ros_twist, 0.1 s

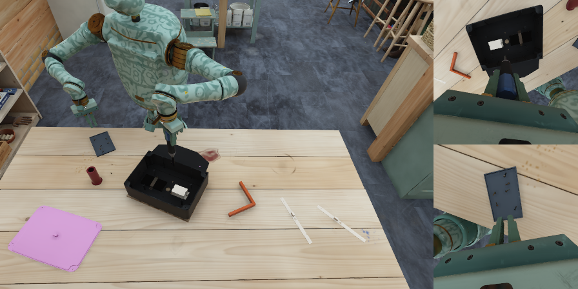R 383 -122 97, 9 25 -96, 89 -46 -4, 10. L 420 400 317, 0 -1 -100, -34 -94 1, 27. Base. Camera 946 849 1083, -59 -28 -76, -48 88 4

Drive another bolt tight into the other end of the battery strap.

right_twist: {linear: {x: -0.018, y: 0.150, z: -0.106}, angular: {x: 0.09, y: -0.15, z: 0.38}}
right_gripper: {position: 0.010}
left_twist: {linear: {x: 0.000, y: 0.000, z: 0.000}, angular: {x: 0.00, y: 0.00, z: 0.00}}
left_gripper: {position: 0.000}
cmd_vel: {linear: {x: 0.000, y: 0.000}, angular: {z: 0.00}}
